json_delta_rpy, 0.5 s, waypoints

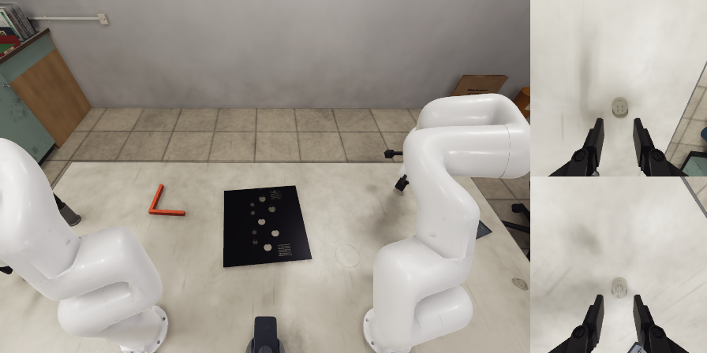R 545 -523 65, -1 0 -100, 70 -71 -1, 39. L 215 739 68, 0 0 -100, -16 99 0, 39. Camera -82 0 806, 66 0 -75, 0 -100 0

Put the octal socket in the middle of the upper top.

{"right": {"position": {"x": -1.9, "y": -3.8, "z": -35.7}}, "left": {"position": {"x": -0.1, "y": 0.0, "z": 0.0}}}
